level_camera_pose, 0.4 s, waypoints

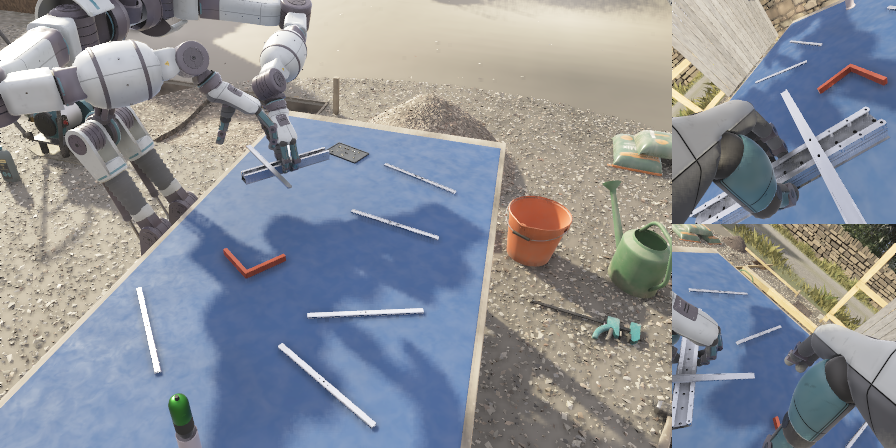R -234 644 1259, 0 100 0, 100 0 -5, 119, tips 21 -14 152, 30 130 154, 6 130 154. L -155 822 1445, 1 100 0, -53 0 85, 28, tips 22 -34 153, 30 -83 154, 6 -83 154. Base. Camera 968, 1 59 81, 100 -2 0
R441661565500600500600500495119t500500500i500500500m500500500 L461706611501600500447500585028t500500500i500500500m500500500 B500500500

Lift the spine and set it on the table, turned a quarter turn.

L465706617500600500476500597013t503467488i500524492m500513496
